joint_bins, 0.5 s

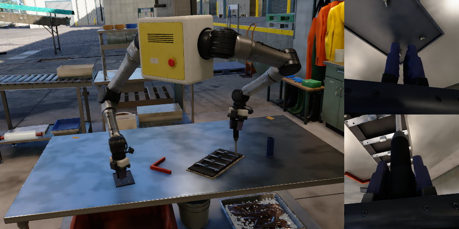R joints 74 22 -126 102 81 -56 82, 346 -97 198, -27 -1 -96, 0 -100 1, 34. L joints -21 38 -102 91 -36 -64 123, -217 206 42, 5 1 -100, 6 -100 -1, 10. Torso joints 581. Base. Camera -1060 -1007 819, 68 67 -31, 69 -72 -5

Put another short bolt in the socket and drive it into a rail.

126 80 126 97 145 81 146 1 128 128 128 128 128 128 128 28 128 128 128 128
